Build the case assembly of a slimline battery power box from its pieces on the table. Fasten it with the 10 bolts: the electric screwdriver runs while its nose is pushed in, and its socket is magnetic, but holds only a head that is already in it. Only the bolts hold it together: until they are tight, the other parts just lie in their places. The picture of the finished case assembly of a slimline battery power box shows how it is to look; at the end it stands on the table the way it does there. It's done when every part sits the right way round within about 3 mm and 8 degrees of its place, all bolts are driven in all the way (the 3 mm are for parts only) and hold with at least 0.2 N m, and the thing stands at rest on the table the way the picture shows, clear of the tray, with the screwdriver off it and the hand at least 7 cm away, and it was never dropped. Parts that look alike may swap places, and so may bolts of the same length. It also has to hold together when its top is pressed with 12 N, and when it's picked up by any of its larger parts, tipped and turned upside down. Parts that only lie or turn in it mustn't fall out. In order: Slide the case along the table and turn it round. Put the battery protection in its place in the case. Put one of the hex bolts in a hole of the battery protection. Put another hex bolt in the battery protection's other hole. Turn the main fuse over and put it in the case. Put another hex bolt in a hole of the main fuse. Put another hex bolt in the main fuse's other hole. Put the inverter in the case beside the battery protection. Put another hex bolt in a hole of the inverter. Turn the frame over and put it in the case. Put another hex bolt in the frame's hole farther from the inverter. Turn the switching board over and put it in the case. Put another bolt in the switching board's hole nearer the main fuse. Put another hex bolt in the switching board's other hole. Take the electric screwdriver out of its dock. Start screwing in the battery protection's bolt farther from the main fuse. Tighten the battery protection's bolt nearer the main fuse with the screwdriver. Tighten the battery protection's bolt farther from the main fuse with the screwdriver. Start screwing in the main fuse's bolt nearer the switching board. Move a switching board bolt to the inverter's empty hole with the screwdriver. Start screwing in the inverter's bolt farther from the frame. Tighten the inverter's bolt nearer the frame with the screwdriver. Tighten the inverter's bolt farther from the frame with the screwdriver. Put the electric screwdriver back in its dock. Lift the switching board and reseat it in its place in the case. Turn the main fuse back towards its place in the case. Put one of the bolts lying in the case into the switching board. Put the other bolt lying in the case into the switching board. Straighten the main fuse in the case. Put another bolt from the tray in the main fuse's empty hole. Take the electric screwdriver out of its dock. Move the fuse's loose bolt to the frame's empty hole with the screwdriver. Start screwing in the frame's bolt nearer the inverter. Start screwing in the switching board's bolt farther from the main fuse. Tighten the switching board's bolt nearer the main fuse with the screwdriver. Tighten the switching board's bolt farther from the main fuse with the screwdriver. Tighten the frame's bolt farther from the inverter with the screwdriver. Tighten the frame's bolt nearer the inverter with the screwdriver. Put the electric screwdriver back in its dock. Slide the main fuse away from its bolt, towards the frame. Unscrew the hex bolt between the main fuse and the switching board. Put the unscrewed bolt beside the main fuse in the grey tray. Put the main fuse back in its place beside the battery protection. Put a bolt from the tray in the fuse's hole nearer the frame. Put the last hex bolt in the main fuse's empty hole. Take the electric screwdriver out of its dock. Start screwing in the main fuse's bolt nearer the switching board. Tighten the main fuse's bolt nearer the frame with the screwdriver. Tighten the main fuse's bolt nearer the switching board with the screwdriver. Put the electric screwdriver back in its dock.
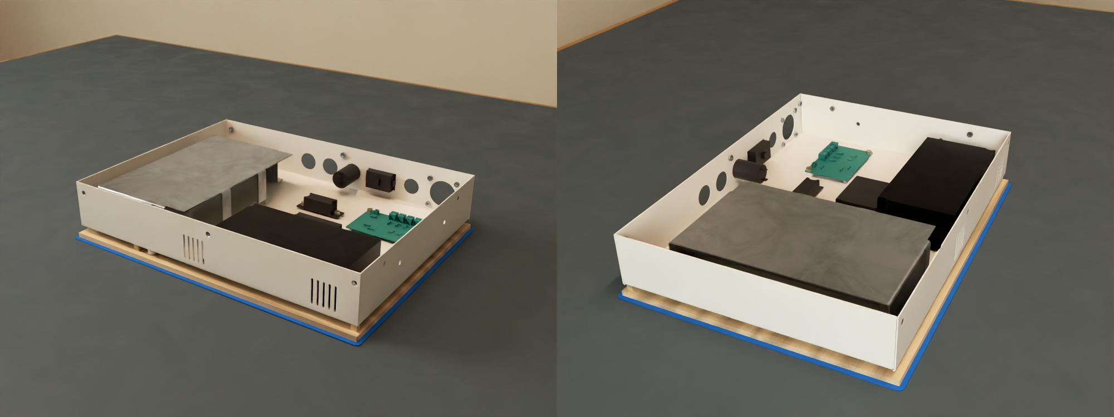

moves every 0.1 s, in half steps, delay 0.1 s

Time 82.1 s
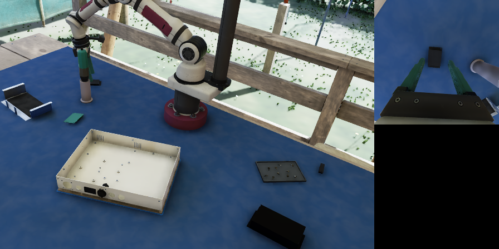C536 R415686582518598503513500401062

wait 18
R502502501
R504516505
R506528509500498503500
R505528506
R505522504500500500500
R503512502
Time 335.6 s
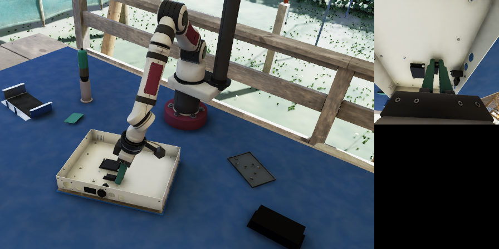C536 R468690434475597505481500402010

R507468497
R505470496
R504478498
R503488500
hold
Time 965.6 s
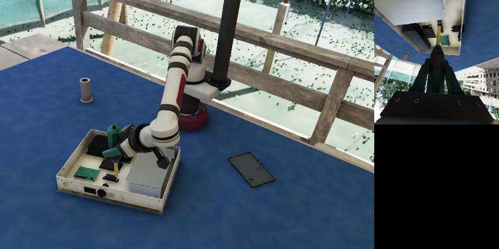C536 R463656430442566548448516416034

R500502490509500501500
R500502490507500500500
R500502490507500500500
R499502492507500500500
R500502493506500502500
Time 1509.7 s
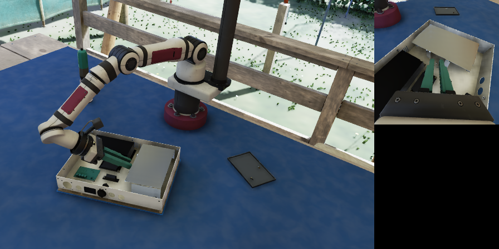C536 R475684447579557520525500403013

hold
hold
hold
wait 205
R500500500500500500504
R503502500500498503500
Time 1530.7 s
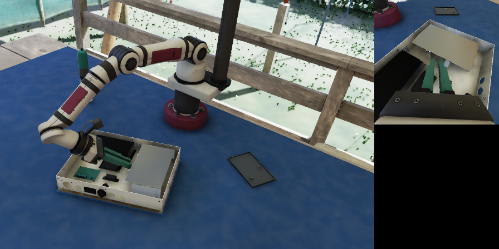C536 R475684447579557520525500403010

R506506499499498504500
R506510499499496504497
R504510501499496504500
R504510501499498504500
R506508499499498504500
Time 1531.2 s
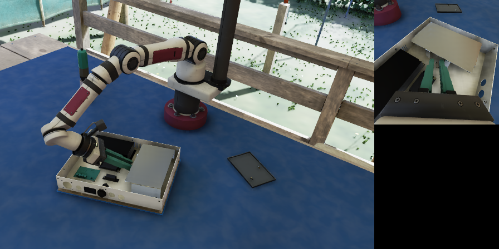C536 R476686447577560522527500404011

R503508500
R503508500
R504510501
R506510502
R504508501
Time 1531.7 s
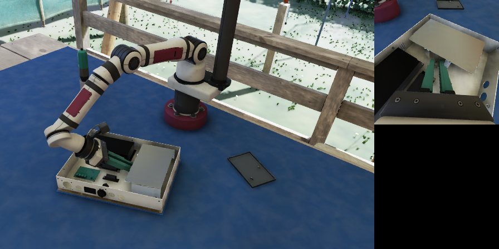C536 R477688447576561523528501404011

R503506500
R503506500
R503504500
R500500500
R499500502
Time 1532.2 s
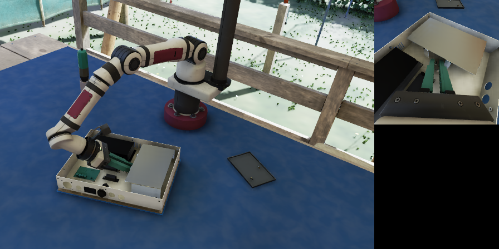C536 R478689446576561522528500404011

hold
hold
hold
hold
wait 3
R500500500500500500489
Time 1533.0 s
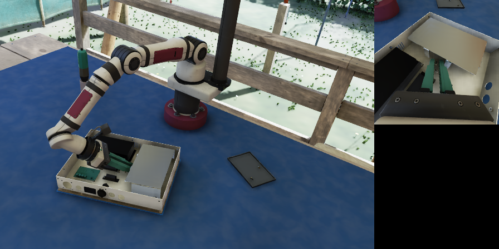C536 R478689447576561523528500404011

hold
hold
hold
R500498500
hold
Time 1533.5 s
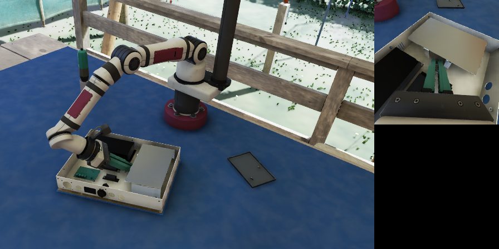C536 R478689447576561523528500404006

R500500500
hold
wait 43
R496492499
R492484497
R488484496
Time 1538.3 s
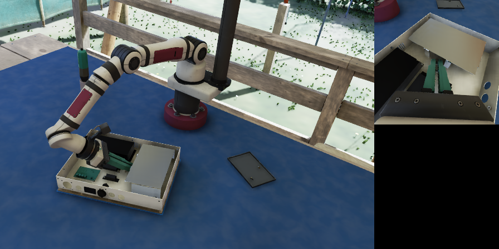C536 R477688447576561523528500404006

R486488495
R485490497
R487492498
hold
hold
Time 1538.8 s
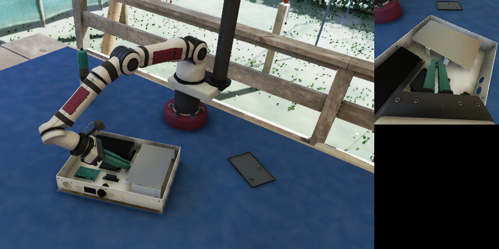C536 R474685446576561523528501404006

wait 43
R500498500
R500488500
R500474500502500501500
R493476500507500510500
R483488500514500518500
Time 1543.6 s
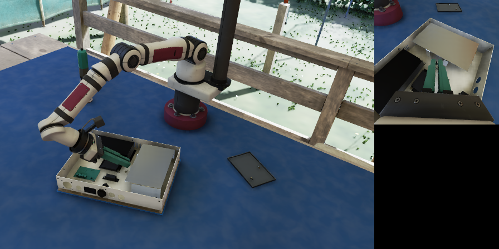C536 R473682446575562523528502404006

R471498499523502529500
R460504498529504541500
R449504492530508551500
R445502487528512557500
R442498485525514560500
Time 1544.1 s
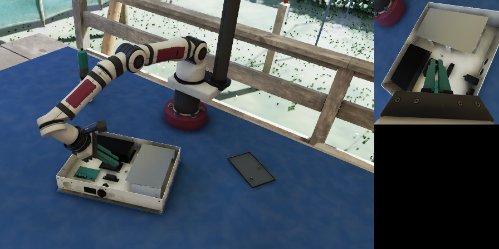C536 R463681444551578536517532407006

R440496484521516560500
R442496485517516562500
R445496490513516564500
R454498496505514561500
R464500499497512555500
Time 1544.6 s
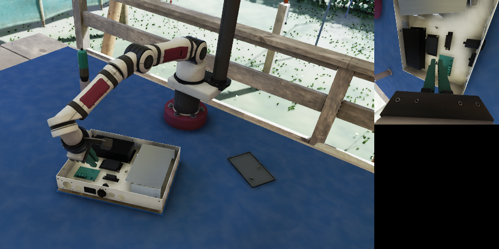C536 R448680441509589546479546414006

R476500495491510550500
R487500493483510544500
R500502490477512538500
R509504487474514533500
R515506486472512524500
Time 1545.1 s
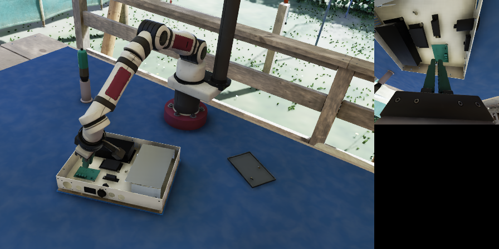C536 R444681439476591534455521413006

R519506487473510517500
R517510490481506509500
R511516495490504503500
R503514500
R502506501
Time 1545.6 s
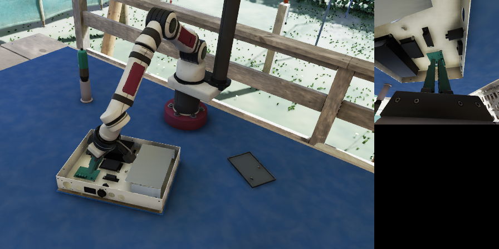C536 R448684437467592520448500414006

hold
R500500500
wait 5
R500500500499500502500
hold
hold
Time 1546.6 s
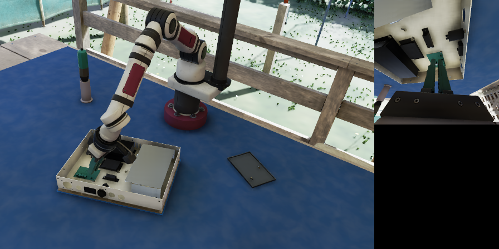C536 R448684437467592520448500414006

hold
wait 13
R501502496501500498500
R504506491504500498500
R508508486505500496500
R507508483505500496500
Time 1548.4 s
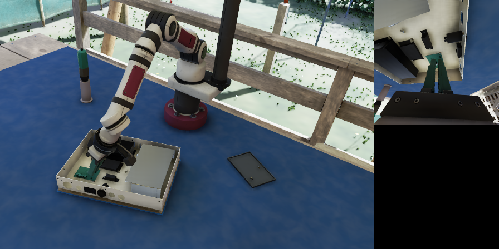C536 R448685436468592522448502415006

R506510485
R507512487504498498500
R506512492
hold
hold
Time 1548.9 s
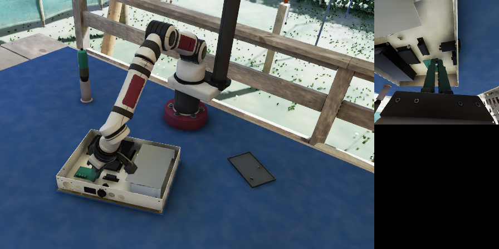C536 R450687432469592525449506414006

hold
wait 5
R500502500
R500504500
R500506500
hold
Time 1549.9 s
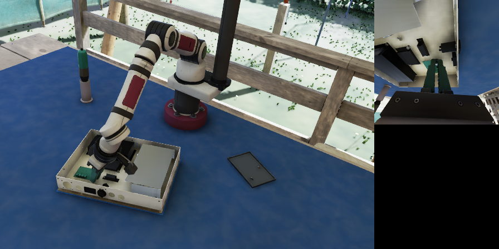C536 R450688432469592524449506414006

R500504500
R500504500
R502504501
R500500500
hold
hold
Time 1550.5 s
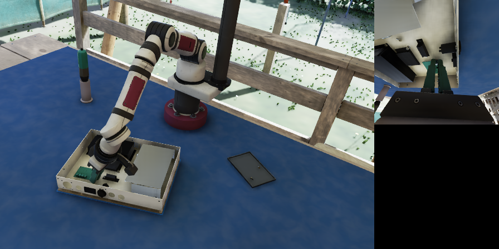C536 R450689432469592524449506414006

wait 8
R502498501
hold
hold
hold
R500504500
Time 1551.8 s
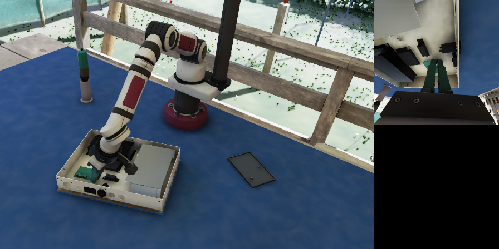C536 R450688433469592524449506414006

hold
hold
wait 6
R500502500
hold
R499504502
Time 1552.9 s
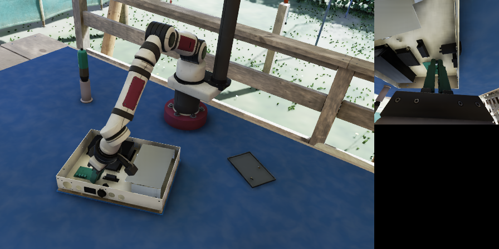C536 R450689433469592524449506414006

R500506500
hold
hold
R502502501
hold
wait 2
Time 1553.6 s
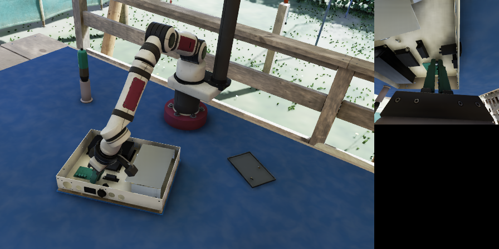C536 R450690433469592524449505414006

hold
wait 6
R500500503
R500500503501502498515
R500502500501502498504
hold
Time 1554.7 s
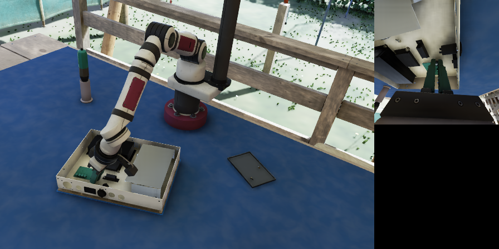C536 R450690433469592524449506414007

R500500500
hold
hold
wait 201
R500498500
R505484496
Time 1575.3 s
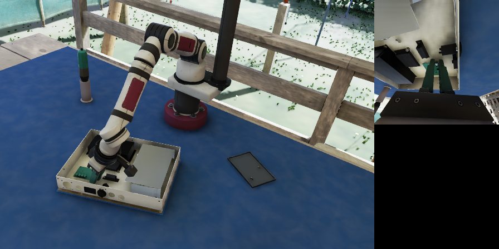C536 R450690433470592525448506415010

R510472493500498500500
R514470495502488494500
R516474502504476488500
R519480509507464483500
R521484512508454479505
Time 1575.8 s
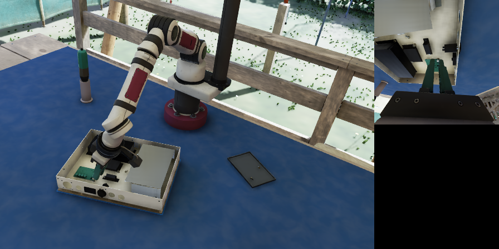C536 R453683432472593523460510409010

R521486515508448476500
R523488516508444476504
R523488516506442475500
R523488516505442476500
R524488518502442480500
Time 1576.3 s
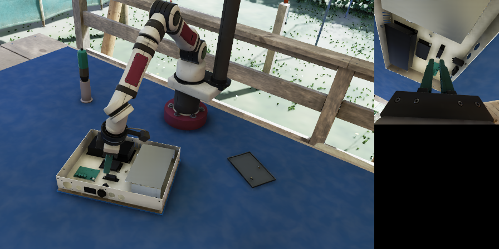C536 R460680437483597517513520403014

R524488518501444481500
R524486518500442480500
R523486516499440482500
R523488516497440483500
R523490516496442485500
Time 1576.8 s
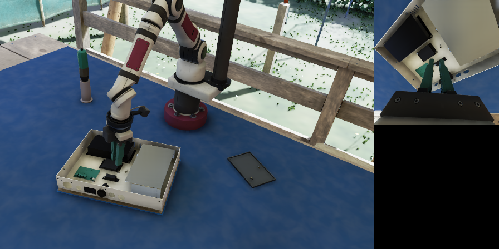C536 R466676441492599510565513425014

R521500518495442486500
R521512518495442489500
R520522517495450494500
R515528513495460494500
R510530510496472495500
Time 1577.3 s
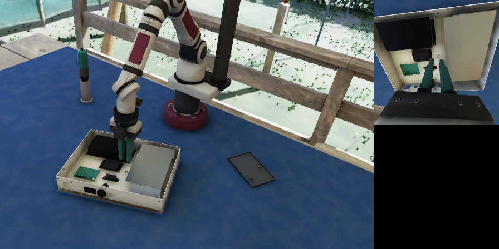C536 R472679446499600503594502466014

R507530507498484499500
R502526504
R500520500500498500500
R498512499
hold
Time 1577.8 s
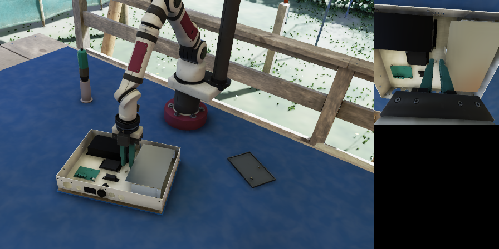C536 R473686447500600501597500477014

hold
hold
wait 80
R500502500500500500496
R499506502498500499500
R499508502
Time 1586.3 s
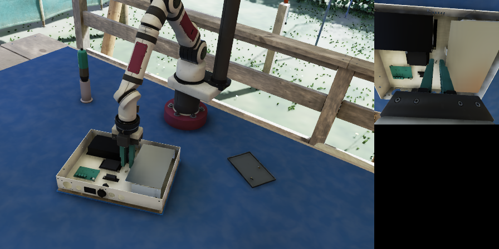C536 R473686447500600501597500477010

R499510502
R500512500
R500512500
R500508500
R500506500
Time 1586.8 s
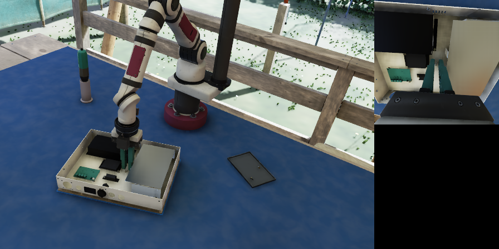C536 R473689447501600501597500477010

R501508498
R501508498
R500508500
R500500500
hold
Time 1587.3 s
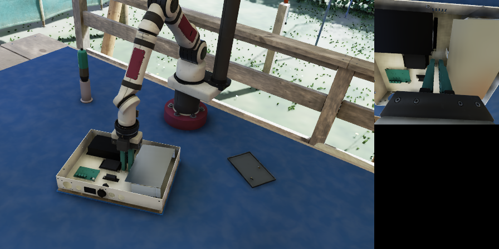C536 R473690447501600501597499477010

hold
hold
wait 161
R499498502
hold
R499498502
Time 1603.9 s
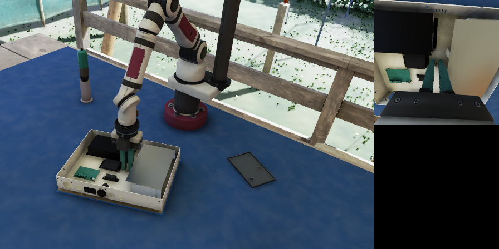C536 R473690447501600501597500477010

R499498502
hold
hold
R500500500
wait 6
R500502500
R502504501
R502506501
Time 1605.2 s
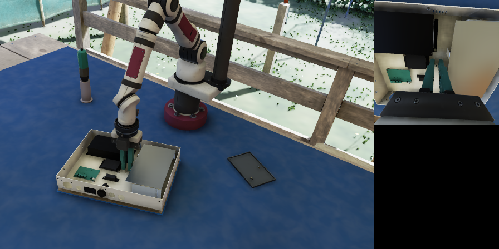C536 R472690448500600501597500477010

R500506500
R500506500
R500506500
R500500500
hold
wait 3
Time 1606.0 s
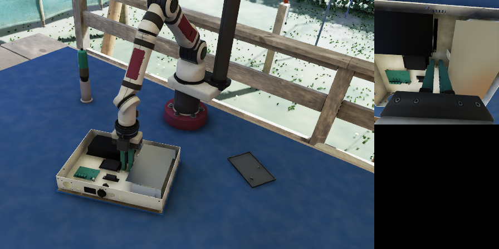C536 R473691448501600501597500477010

hold
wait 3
R500500500500500500497
hold
hold
R500500500500500500497
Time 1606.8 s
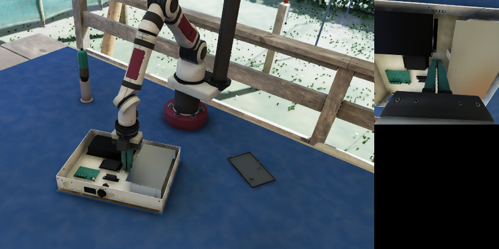C536 R473691448501600501597500477003

hold
hold
hold
hold
hold
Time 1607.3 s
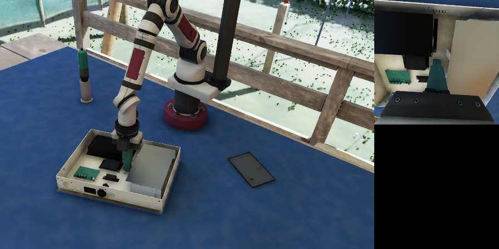C536 R473691448501600501597500477000

hold
hold
hold
hold
hold
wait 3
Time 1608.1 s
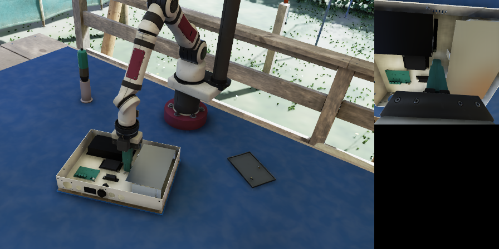C536 R473691448501600501597500477000

hold
hold
hold
hold
hold
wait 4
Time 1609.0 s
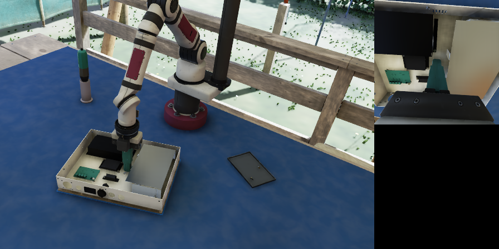C536 R473691448501600501597500477000

hold
hold
hold
hold
hold
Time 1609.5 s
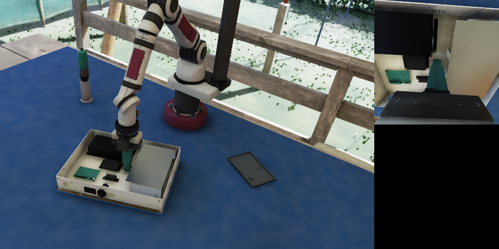C536 R473691448501600501597500477000

hold
hold
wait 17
R500498500
R500494500
R500490500500500500514
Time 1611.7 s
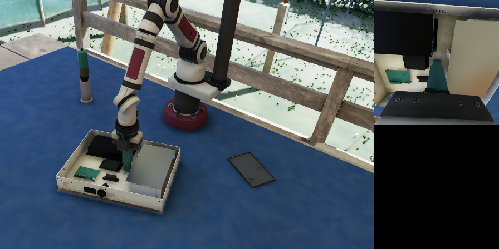C536 R473691448501600501597500477000

R500486500500500500512
R501486498500500500516
R500486497
R498486499
R500492500
